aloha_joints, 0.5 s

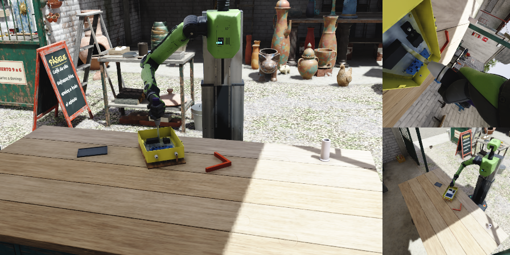R joints -25 49 108 0 -48, 483 -367 958, 90 -40 -16, 37 91 -17, 0, tips 36 65 102, 20 35 72, 5 34 71, -9 30 67. Torso joints 776. Base. Camera 2258 -76 1590, -93 -5 -37, -4 100 -3
[-0.440, 0.860, 1.881, -0.005, -0.829, 0.00, 0.036, 0.065, 0.102, 0.020, 0.035, 0.072, 0.005, 0.034, 0.071, -0.009, 0.030, 0.067, 0.776, 0.000, 0.000, 0.000]

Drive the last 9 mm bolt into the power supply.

[-0.427, 0.834, 1.869, -0.020, -0.841, 0.00, 0.034, 0.072, 0.098, 0.022, 0.042, 0.053, 0.005, 0.042, 0.056, -0.009, 0.040, 0.051, 0.776, 0.000, 0.000, 0.000]
